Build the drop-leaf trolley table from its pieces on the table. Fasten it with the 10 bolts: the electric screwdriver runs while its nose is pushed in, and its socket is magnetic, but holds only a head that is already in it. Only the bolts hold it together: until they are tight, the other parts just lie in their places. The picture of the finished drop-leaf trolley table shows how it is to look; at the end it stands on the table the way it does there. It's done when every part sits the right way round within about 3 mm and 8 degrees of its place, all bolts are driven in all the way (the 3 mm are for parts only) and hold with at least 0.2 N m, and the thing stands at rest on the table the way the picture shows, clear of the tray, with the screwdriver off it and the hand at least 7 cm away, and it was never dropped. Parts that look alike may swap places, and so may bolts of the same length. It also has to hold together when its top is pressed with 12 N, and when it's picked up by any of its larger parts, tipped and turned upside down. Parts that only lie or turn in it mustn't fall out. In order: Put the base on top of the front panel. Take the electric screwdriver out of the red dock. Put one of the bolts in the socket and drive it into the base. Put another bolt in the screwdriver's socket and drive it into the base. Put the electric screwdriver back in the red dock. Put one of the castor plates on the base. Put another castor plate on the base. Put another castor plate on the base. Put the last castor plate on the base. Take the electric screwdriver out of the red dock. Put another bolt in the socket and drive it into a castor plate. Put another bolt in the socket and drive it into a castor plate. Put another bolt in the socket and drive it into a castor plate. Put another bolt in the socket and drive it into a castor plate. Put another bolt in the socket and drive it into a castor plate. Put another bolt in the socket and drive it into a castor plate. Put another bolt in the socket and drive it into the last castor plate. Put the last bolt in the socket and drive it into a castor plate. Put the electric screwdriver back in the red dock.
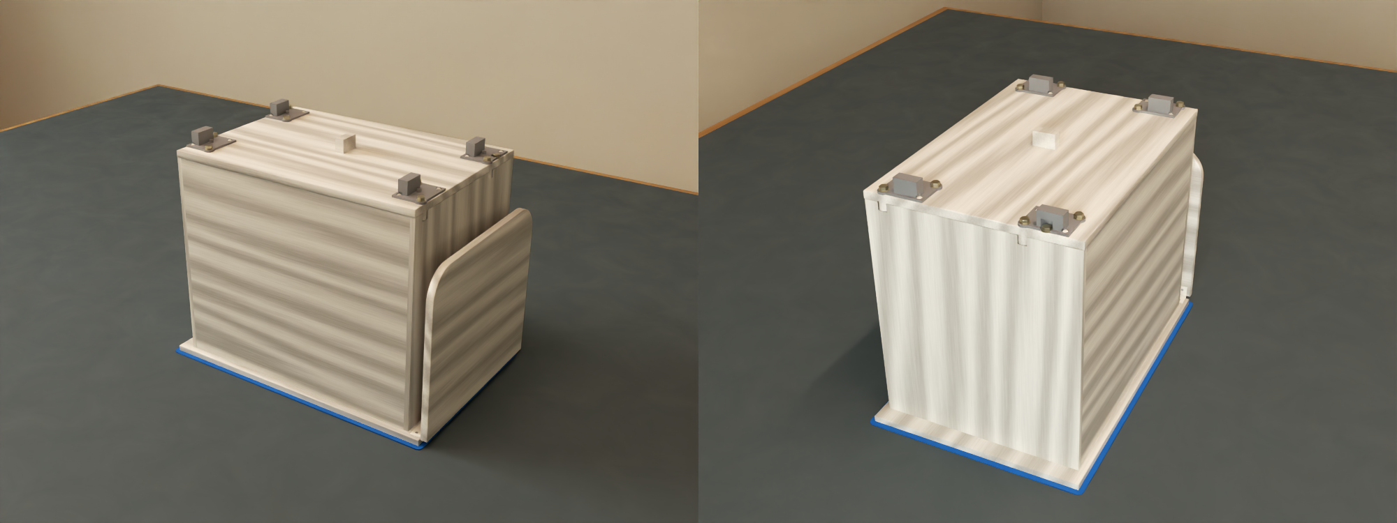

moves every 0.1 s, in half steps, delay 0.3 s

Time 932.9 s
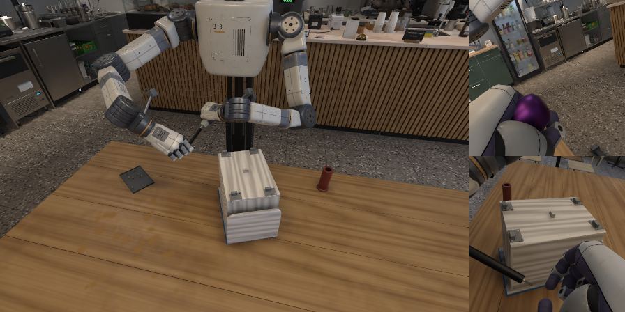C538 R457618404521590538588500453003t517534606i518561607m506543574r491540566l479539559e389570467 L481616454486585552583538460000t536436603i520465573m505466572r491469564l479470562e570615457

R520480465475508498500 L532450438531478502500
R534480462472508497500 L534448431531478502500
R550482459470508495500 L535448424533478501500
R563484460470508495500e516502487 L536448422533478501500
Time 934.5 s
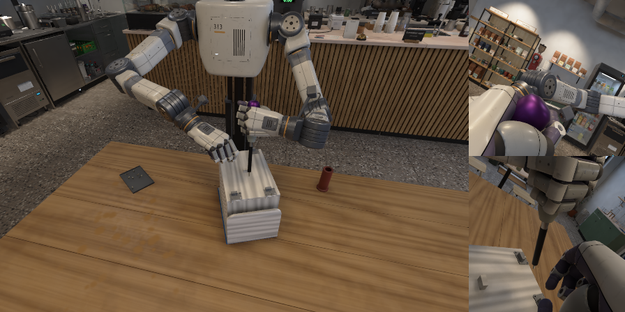C538 R498610379529594483579467448003t517534606i518561607m506543574r491540566l479539559e406572455 L508578400441518579579535551000t536436602i520466573m505466571r491469564l479470562e582604446

L530476448529478501500
L522486465526480500500
L514494481522484500500
L506504493515488500500
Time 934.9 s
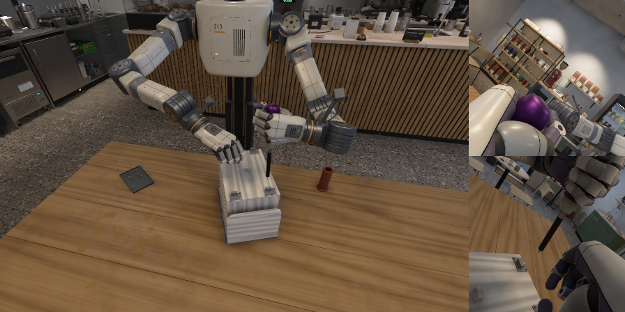C538 R500610378529594482579466449003t517534606i518561607m506543574r491540566l479539559e407572454 L516571385429500571569521569000t537435602i520466573m505466571r491469564l479470562e585601444

L502522499509494501500
L499538503
R498500501 L499542503
L498538501499500498500
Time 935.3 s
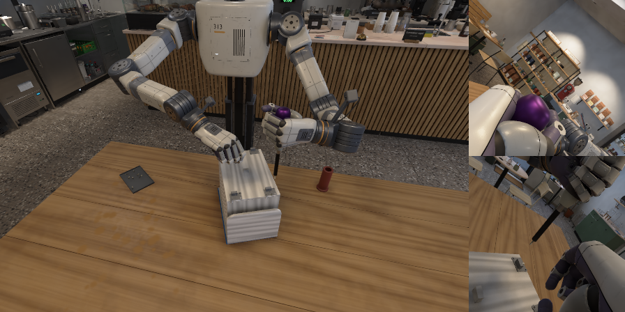C538 R500610378529594481579466448003t517534606i518561607m506543574r491540566l479539559e407572454 L519571381423490563562511578000t537435602i520466573m505466571r491469564l479470562e587602447

L500524500t497491495
hold
hold
Lm501489484
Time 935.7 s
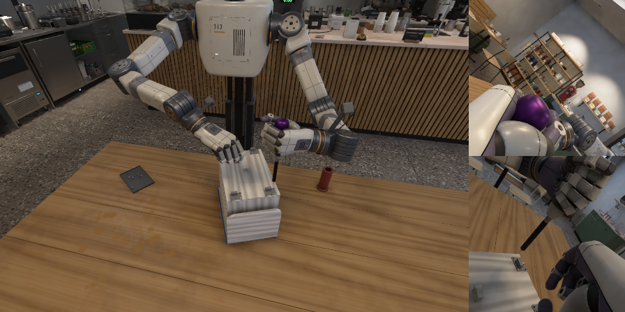C538 R500610378529594481579466448003t517534606i518561607m506543574r491540566l479539559e407572454 L519578381422489562561510578000t537435602i520466573m505466571r491469564l479470562e586604448

hold
Li502492481
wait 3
Lm502489484
hold
L501502502
L503508501
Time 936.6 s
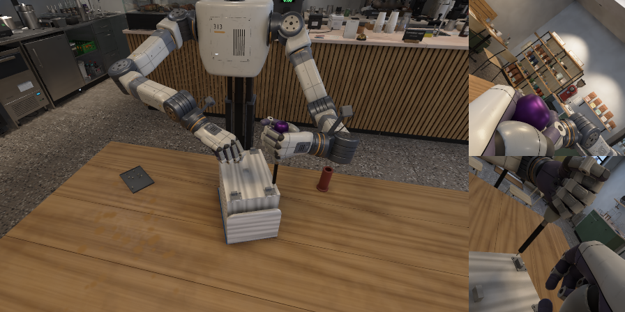C538 R500610378529594481579466448003t517534606i518561607m506543574r491540566l479539559e407572454 L519579381422490562561510578000t536436603i520466573m506466571r491469564l479470562e586604448

L503514501
L501514502
L500510500
L502506499
Lm501489484
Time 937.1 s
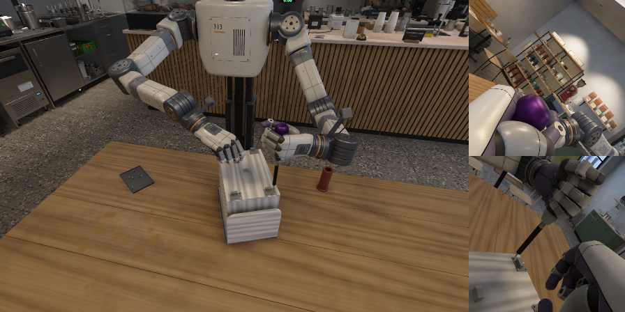C538 R500610378529594481579466448003t517534606i518561607m506543574r491540566l479539559e407572454 L519581381422490562561510578000t536436603i520466573m506466571r491469564l479470562e586605449

L499502503
L495502504
L493502505
hold
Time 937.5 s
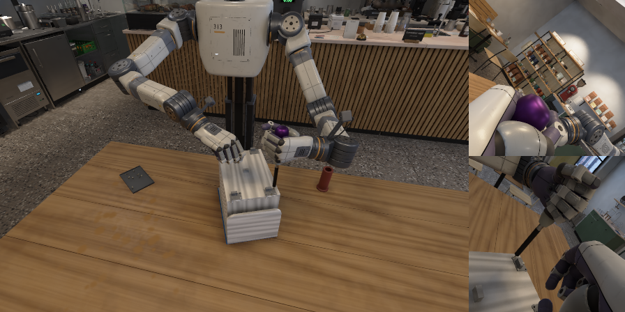C538 R500610378529594481579466448003t517534606i518561607m506543574r491540566l479539559e407572454 L519582381422490562561510578000t536436603i520466573m505466571r491469564l479470562e585605449

L496500502i501492482
L499502498
L501502497
L503502497
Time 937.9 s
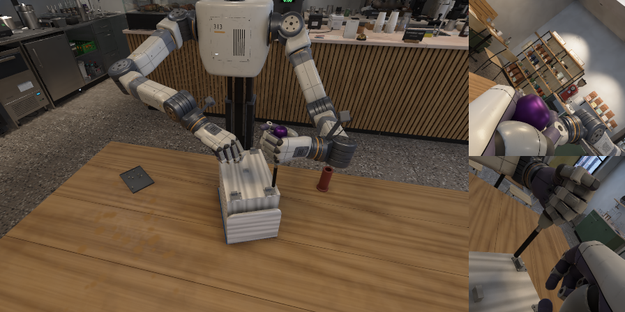C538 R500610378529594481579466448003t517534606i518561607m506543574r491540566l479539559e407572454 L518583381422490562561510578000t536436603i520466573m505466571r491469564l479470562e585605449

L505500496
L506500498
L505500502
L502502506
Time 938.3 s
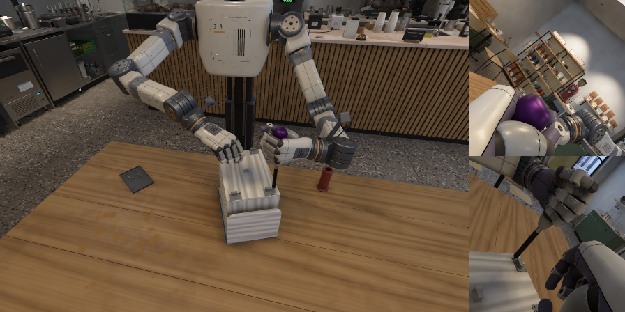C538 R500610378529594481579466448003t517534606i518561607m506543574r491540566l479539559e407572454 L519584380422490562561510578000t536436603i519465573m505466571r491469564l479470562e585605449

L498502505
L495502504
L495502504i502492482
hold
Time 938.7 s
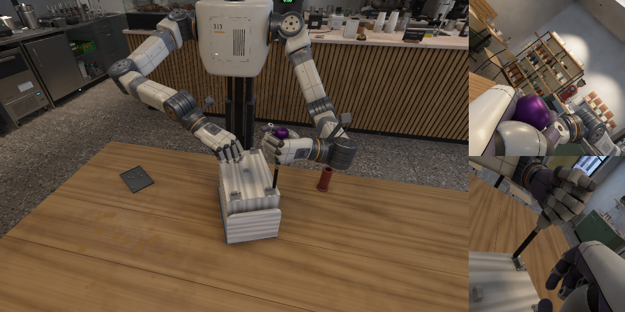C538 R500610378529594481579466448003t517534606i518561607m506543574r491540566l479539559e407572454 L519584381423490562561511578000t536436603i519465573m505466571r491469564l479470562e585606449

L500500500
L501500497
hold
hold
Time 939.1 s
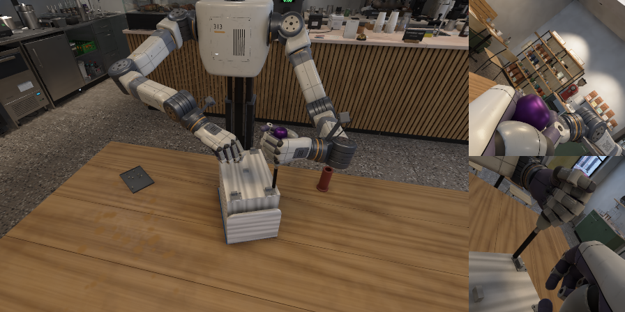C538 R500610378529594481579466448003t517534606i518561607m506543574r491540566l479539559e407572454 L519584381422491562562511578000t536436603i519465573m505466571r491469564l479470562e585606450

hold
hold
hold
Lt498490494
Ll500491488
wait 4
L500502500
L500504500m502489485
L500508500
Lr499490491l499491487
L499508498
L497510499
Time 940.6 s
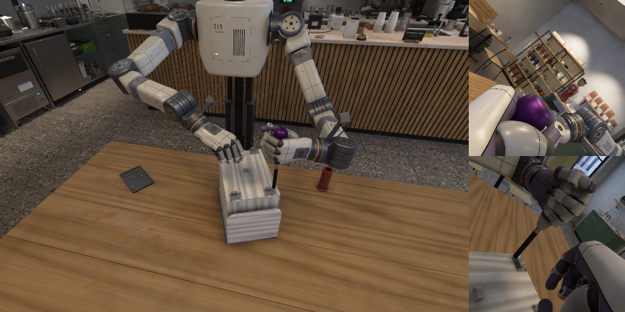C538 R500610378529594481579466448003t517534606i518561607m506543574r491540566l479539559e407572454 L519584381422491562562511578000t536436603i520465573m506466571r491469564l479469562e585605449

Li502492481
Ll500491487
L500508500m501489484
L500510500
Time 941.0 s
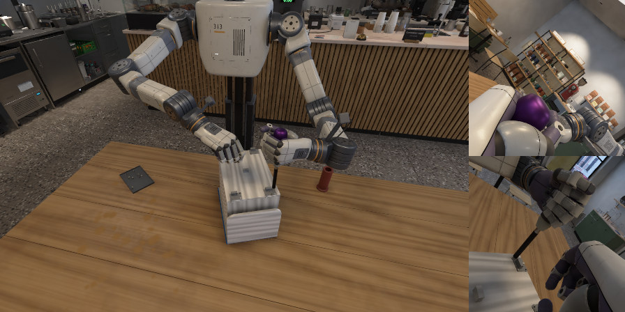C538 R500610378529594481579466448003t517534606i518561607m506543574r491540566l479539559e407572454 L519585381422491562561511578000t537436603i520465573m506466572r491469564l479470562e585606449

hold
L497510499503500501500t498490493
hold
hold
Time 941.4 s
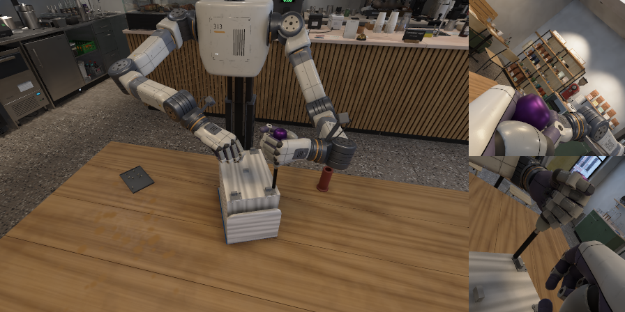C538 R500610378529594481579466448003t517534606i518561607m506543574r491540566l479539559e407572454 L519585381422492562562511578000t537436603i520465573m506466571r491469564l479469562e585606449

L500510500
hold
hold
L499510498
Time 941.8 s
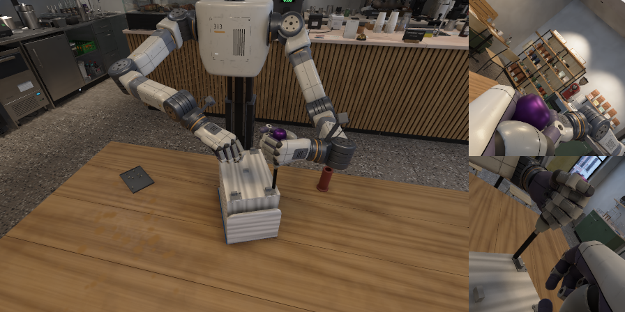C538 R500610378529594481579466448003t517534606i518561607m506543574r491540566l479539559e407572454 L518585381422492562561511578000t537435602i520465573m506466571r491469564l479469562e585606450

Lm501489484
Lt497491494
L499510498
hold
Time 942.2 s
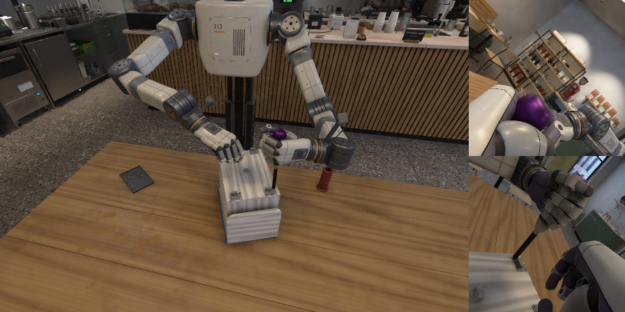C538 R500610378529594481579466449003t517534606i518561607m506543574r491540566l479539559e407572454 L518586382422492562561511578000t537435602i520465573m506466571r491469564l479469562e585606450

Lt497491495
L499510498
hold
L499510498
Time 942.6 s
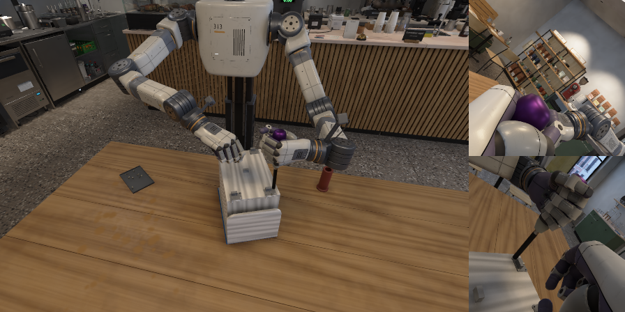C538 R500610378529594481579466449003t517534606i518561607m506543574r491540566l479539559e407572454 L518586382422492562561511578000t537435602i520465573m506466571r491469564l479469562e585606450

hold
L500510500i501492481
hold
L501512497
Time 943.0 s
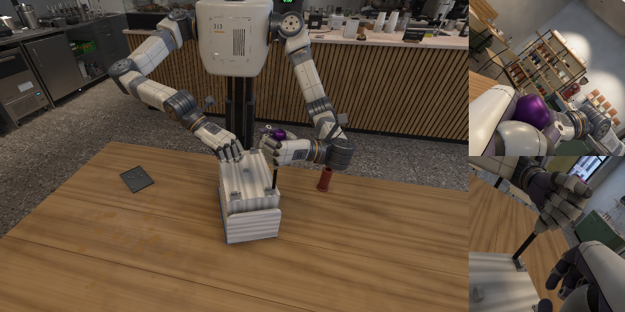C538 R500610378529594481579466449003t517534606i518561607m506543574r491540566l479539559e407572454 L518586382422492562561511578000t537436602i520465573m506466571r491469564l479469562e585606450

hold
L499510498
hold
hold
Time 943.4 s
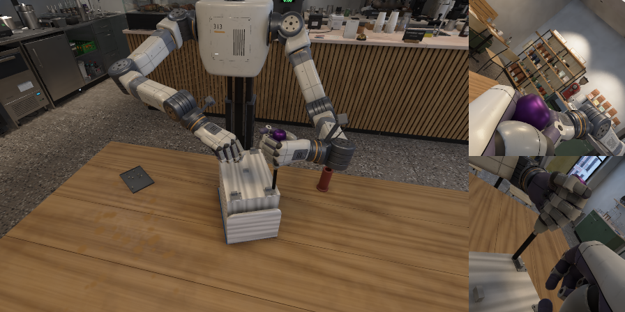C538 R500610378529594481579466449003t517534606i518561607m506543574r491540566l479539559e407572454 L518586382422492562562511578000t536436602i519465573m506466571r491469564l479469562e585606450

L499510498
hold
L499510498
hold
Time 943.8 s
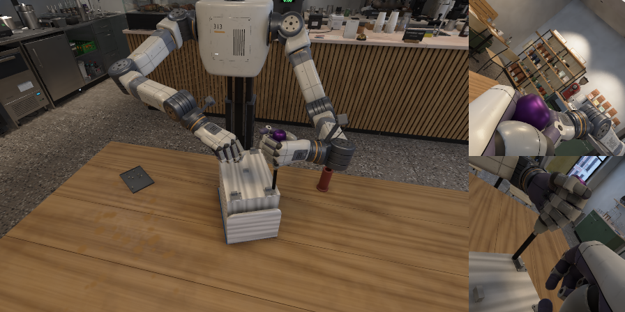C538 R500610378529594481579466448003t517534606i518561607m506543574r491540566l479539559e407572454 L518586382422492562561511578000t536435602i519465573m506466571r491469564l479469562e585606450

L499510498
hold
L500512500
hold
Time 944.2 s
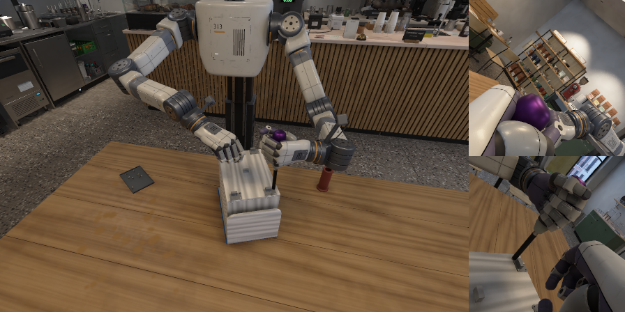C538 R500610378529594481579466449003t517534606i518561607m506543574r491540566l479539559e407572454 L518586382422492562561511578000t536435602i519465573m506466571r491469564l479469562e585606450

L500510500
hold
hold
hold
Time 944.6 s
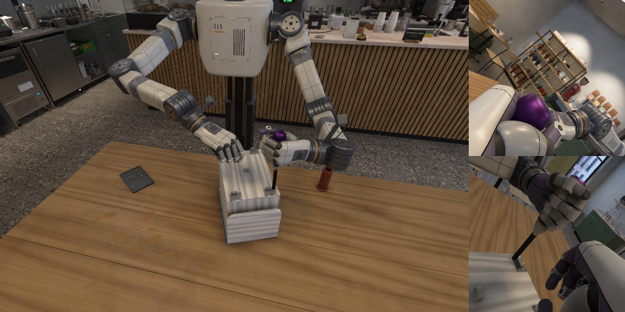C538 R500610378529594481579466449003t517534606i518561607m506543574r491540566l479539559e407572454 L518587382422493562561511578000t536435602i519465573m506466571r491469564l479469562e585606450

hold
Li502492481
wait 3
Lm500489484r498490491
hold
hold
Lm501489484
R499502498t500499500i500501500
R493506503502506499500 L499502498
R482512510504512498500 L499492498
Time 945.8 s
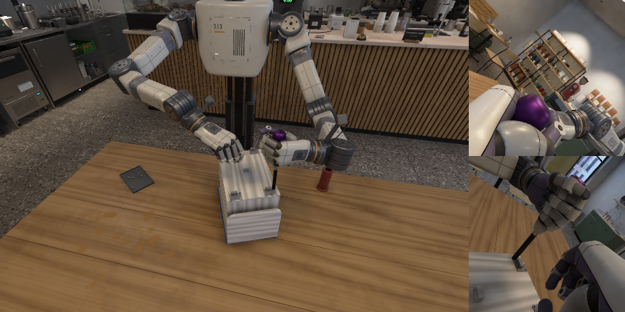C538 R500610378529594481579466449003t517534606i518561607m506543574r491540566l479539559e407572454 L518587382422492562562511578000t536435602i520465573m505466571r491469564l479469562e585606450

R467518519504522498500 L499482498l499492486
R454524524504528498500 L499474498m502489484
R445528534505534496500 L498462501499502503500r499489492
R439528541507538495500 L498458505496504500500l500491487
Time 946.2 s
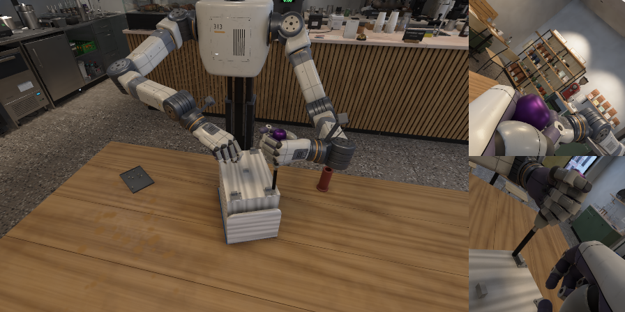C538 R497612380528594481574466442005t517533606i518562608m506543574r491540566l479539559e403573457 L518585381422492562562510578000t536436602i519465573m505466571r490469564l478470562e585606450

R437530542507540497500 L497462508491506499500
R438530537507540497500 L493470509487508499500
R439532535507540497500 L486484519480512500500
R439532535507540497500 L477496534476516499500l500491487
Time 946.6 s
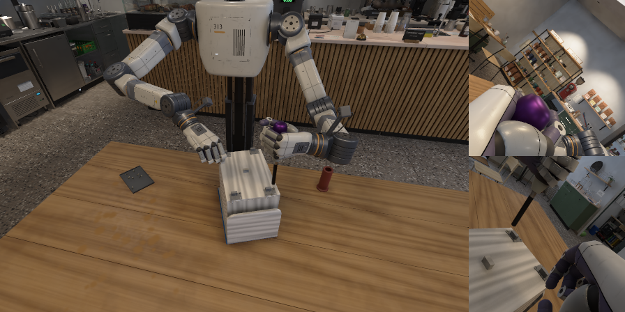C538 R485617387525594478556467424005t517533606i518562608m506543574r491540566l479539559e394581468 L518578382424492564563513576000t536435602i520465573m505466571r491469564l478470561e585604448

R438532537506540498500 L468502548473518498500r499490491
R438530539506540498500 L462504558471518499500
R438530539507540497500e484526555 L460506565471518499500
R440532537507540497500 L459508567473518498500
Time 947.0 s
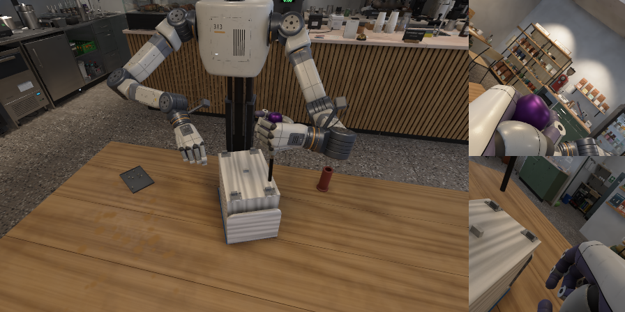C538 R472624394521595476532470410005t517533606i518562608m506543574r491540566l479539559e390590481 L514577388431503572570523567000t536435602i520465573m505466571r491469564l479470561e583604446

R440532537508540499500 L457510568473518498500
R440532539508540499500 L456512571473518498500
R438530539507540497500 L458512570471518497500
R436530538506540498500 L459514567472518497500
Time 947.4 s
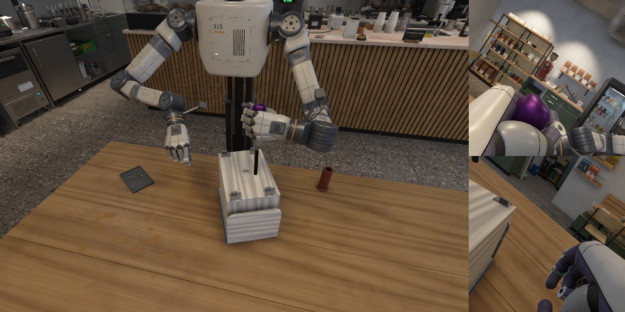C538 R460630402516596475505474403005t517533606i518562608m506543574r491540566l479539559e387595492 L506579402440517578578534553000t536435602i520465573m505466571r491469564l479470561e580607448

R438532537506540498500e490508543 L462514560473518498500
R438532537507540497500 L466514552473518498500
R440532537507540497500 L468516546471518499500
R439532535508540499500 L469520546471518499500
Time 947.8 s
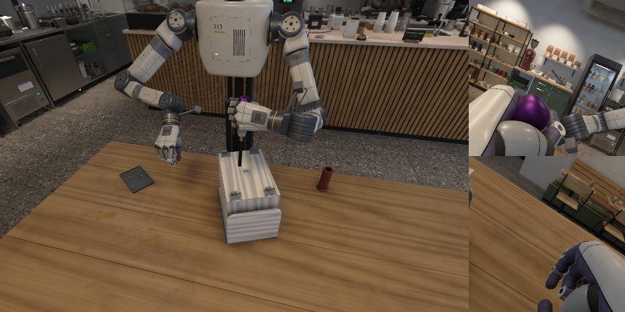C538 R447636409511596476478479405005t517533606i518562608m506543574r491540566l479539559e385598502 L498583415450532580584541536000t536435602i520465573m505466571r491469564l479470561e577609450

R440532537508540499500 L472524547471518499500
R438532537507540497500 L474528546473518498500l501491487
R435530541507540497500e492498532 L471532545473518498500
R430528541507540497500 L471534543473518498500
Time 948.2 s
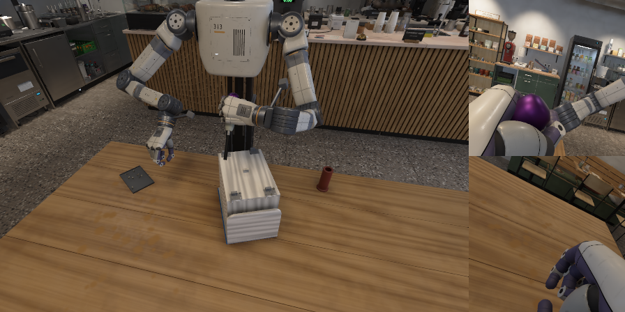C538 R434642417507597478451484414005t517533606i518562608m506543574r491540566l479539559e384600509 L493588424460547579587546516000t536435602i520465573m505466571r491469564l479470561e574610450

R425526543506538498500 L471536545471518499500
R420528547508540499500 L473540544471516499500
R418526548508540499500e482482534 L475542543471516499500
R420524547507540497500 L476546541473518498500l500491488
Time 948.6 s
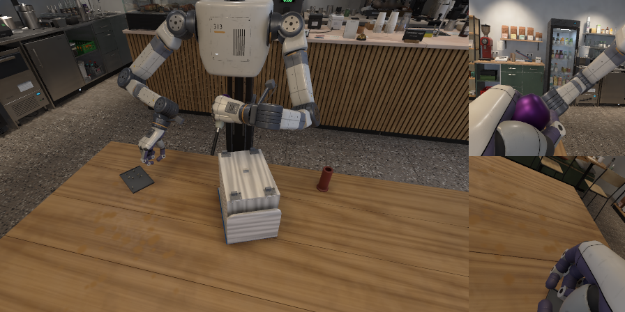C538 R420648425504598481429489430005t517533606i518562608m506543574r491540566l479539559e382599516 L487595433470561573588547497000t536435602i520465573m505466571r491469564l479470561e571611451

R425526543507540497500 L475548539473518498500
R432530540507540497500 L475550539474518500500
R444532532507538497500 L479548537474516500500
R455534528507538497500 L482546534476514499500
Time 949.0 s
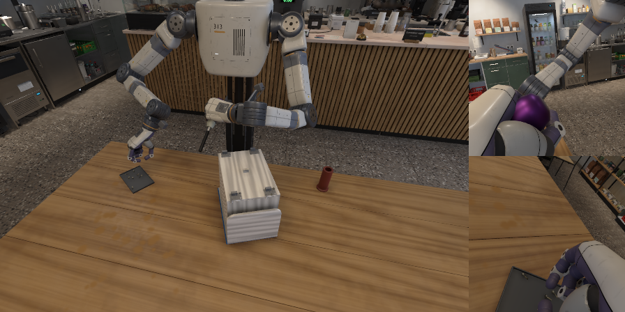C538 R404653434502599485412494452005t517533606i518562608m506543574r491540566l479539559e379595523 L482605441479574564587544477000t536435602i520465573m505466571r491469564l479469562e568613452

R473536518506534498500 L484540529478512499500
R486538508506528499500e518522486 L486534523482510499500
R494538502 L490526517487508499500
R497536499500506500500 L492518512489506500500
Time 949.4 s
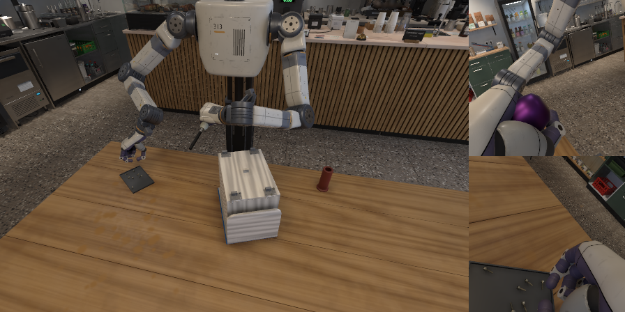C538 R394660440501599489403498476005t517533606i518562608m506543574r491540566l479539559e381598525 L479615448486584553584538462000t536435602i520465573m505466571r491469564l479469562e566614454

R501524502 L496508506
R501510502500500500500 L500502504r499489492
hold
L500498500498500501500l499491488
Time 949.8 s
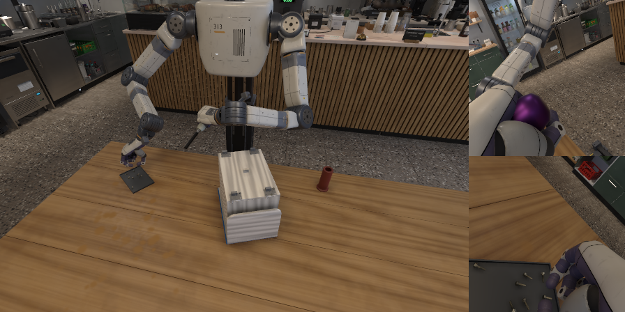C538 R393667441500600491401499483005t517533606i518562608m506543574r491540566l479539559e384601523 L477620450488587547582535456000t536435602i520465573m505466571r491469564l479469562e565615455

hold
hold
hold
hold
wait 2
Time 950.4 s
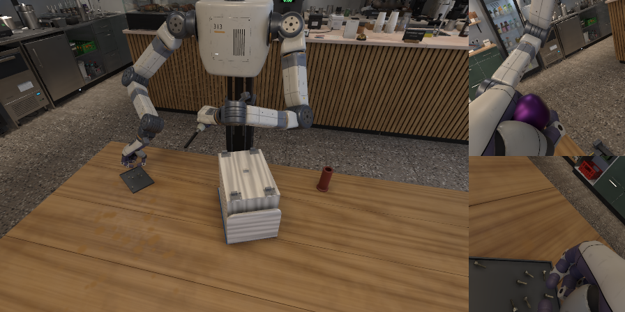C538 R393667441500600491402499483005t517533606i518562608m506543574r491540566l479539559e384601523 L477620450488587547582536455000t536435602i520465573m505466571r491468564l478469562e565615455

Ll500491487
R502502499
R503514497 Lt497490494
R504526494
R502534495
R501534497 Lm502489485r499490491
R502530499
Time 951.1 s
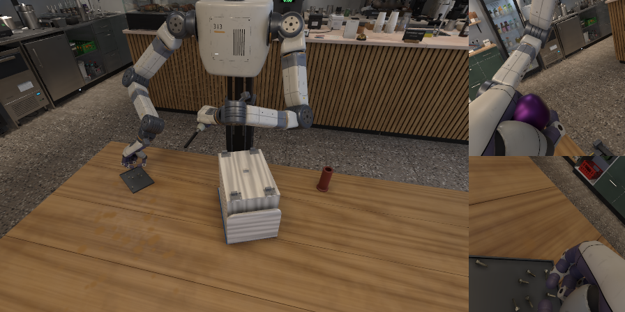C538 R394670440500600491402499483005t517533606i518562608m506543574r491540566l479539559e385602522 L477620450488587547582535455000t536435603i520465573m505466571r491468564l479469562e565615455

R500522500
R500514500
hold
hold
